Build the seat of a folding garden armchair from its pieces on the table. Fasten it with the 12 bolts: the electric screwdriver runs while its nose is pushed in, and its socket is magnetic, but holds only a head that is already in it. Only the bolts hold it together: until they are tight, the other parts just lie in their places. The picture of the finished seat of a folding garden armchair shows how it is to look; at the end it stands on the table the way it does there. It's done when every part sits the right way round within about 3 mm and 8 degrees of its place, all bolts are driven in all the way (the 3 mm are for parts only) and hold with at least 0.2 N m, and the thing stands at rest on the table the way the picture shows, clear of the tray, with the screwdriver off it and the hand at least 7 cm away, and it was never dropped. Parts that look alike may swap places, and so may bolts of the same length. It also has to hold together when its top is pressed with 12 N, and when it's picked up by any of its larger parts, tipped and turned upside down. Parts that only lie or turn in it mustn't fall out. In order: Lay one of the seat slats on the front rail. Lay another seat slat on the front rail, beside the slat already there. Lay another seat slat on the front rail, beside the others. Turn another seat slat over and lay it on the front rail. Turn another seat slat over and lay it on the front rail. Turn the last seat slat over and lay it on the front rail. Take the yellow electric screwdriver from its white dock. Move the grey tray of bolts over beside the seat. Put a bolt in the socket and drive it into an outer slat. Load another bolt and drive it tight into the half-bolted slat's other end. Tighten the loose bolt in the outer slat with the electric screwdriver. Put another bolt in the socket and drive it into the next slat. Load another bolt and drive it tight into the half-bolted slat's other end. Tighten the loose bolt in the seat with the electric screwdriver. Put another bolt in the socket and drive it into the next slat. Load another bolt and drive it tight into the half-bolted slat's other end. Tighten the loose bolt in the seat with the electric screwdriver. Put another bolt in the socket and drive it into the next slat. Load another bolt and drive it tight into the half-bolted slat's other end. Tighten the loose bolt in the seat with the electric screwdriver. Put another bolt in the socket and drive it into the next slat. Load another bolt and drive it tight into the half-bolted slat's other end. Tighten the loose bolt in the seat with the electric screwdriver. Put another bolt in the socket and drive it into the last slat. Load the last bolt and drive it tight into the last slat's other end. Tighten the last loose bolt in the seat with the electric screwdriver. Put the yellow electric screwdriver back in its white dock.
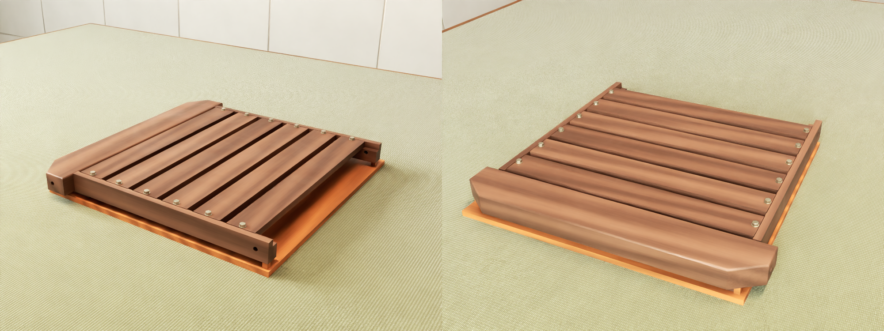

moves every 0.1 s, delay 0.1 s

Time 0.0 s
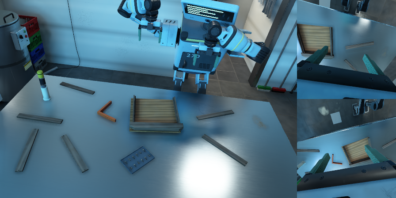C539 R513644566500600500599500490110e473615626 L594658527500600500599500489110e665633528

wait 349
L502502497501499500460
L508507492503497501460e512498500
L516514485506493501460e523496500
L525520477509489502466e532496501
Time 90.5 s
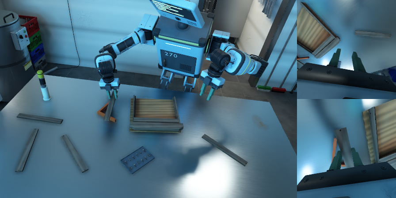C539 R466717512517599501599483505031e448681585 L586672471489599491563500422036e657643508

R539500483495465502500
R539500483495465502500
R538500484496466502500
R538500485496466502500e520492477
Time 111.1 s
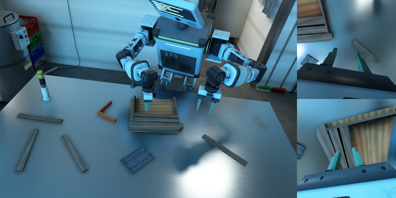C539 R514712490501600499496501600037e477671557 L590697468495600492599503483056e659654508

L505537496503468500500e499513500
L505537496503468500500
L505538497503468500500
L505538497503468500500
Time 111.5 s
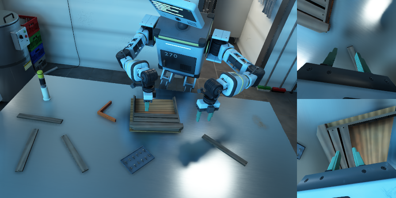C539 R514712490500600499496501600037e477671557 L592713466498600496595503531056e659661508

L504535496502470500500
L503529497502475500500
L503521498502482500500e497506500
L502511499501490500500
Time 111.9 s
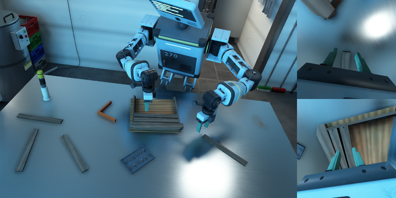C539 R514712490500600499496501600037e477671557 L594727465500600500575501566056e657666508

hold
hold
hold
hold
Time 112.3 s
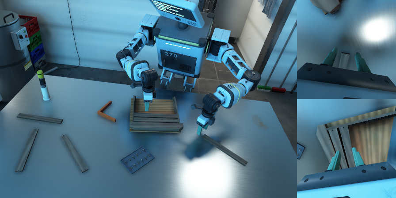C539 R514712490501600499496501600037e477671557 L594729464500600500571500570056e657666508

hold
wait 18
L502501498500500500492
L507503493
L514504487500499500500
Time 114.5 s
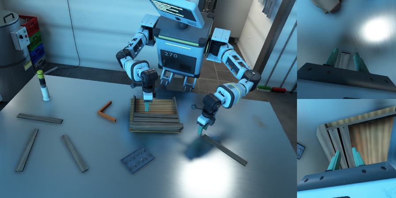C539 R514712490501600499496501600037e477671557 L595729463500600500571500570048e657666508

L520506482
L523507479499498500500
L523507480
L519506483
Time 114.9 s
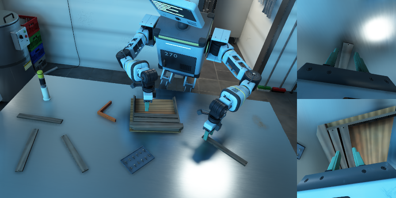C539 R514712490500600499496501600037e477671557 L605732454500600499570501572048e659667509

L513506488
L508505492500499500500
L506505495
L504505497
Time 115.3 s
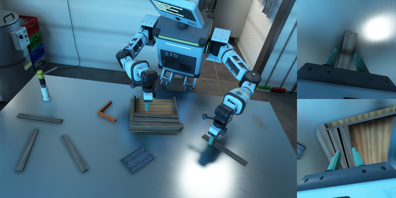C539 R514712490500600499496501600037e477671557 L608734451499600500569501572048e658668509

L502504498
L501502498
hold
L500500500
